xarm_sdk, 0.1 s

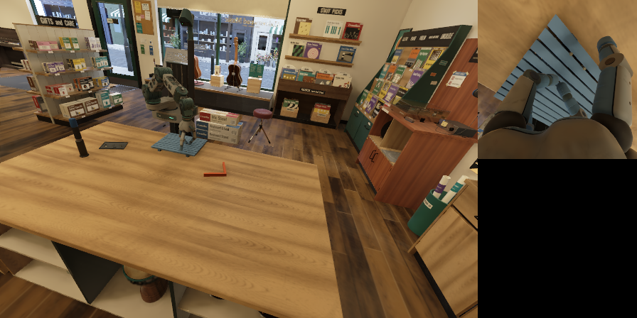R 471 386 67, 0 1 -100, 2 -100 -1, 2, tips 0 -10 156, 97 0 156, 0 11 156, -98 0 156. Base. Camera 1580 959 695, -84 -16 -51, -24 96 10
arm.set_servo_cartesian([471.2, 386.2, 67.1, -179.6, 0.1, 1.2])
arm.set_gripper_position(13)
arm.move_thumb(0.0, -10.1, 155.8)
arm.move_index(97.1, 0.0, 155.8)
arm.move_middle(0.0, 11.4, 155.8)
arm.move_ring(-97.8, 0.0, 156.1)
base.move(0.0, 0.0, 0.0)

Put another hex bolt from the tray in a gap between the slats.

arm.set_servo_cartesian([474.7, 385.9, 64.0, -179.6, 0.1, 1.2])
arm.set_gripper_position(0)
arm.move_thumb(0.0, -3.7, 152.5)
arm.move_index(97.2, 0.0, 155.8)
arm.move_middle(0.0, 0.8, 150.0)
arm.move_ring(-98.2, 0.0, 155.7)
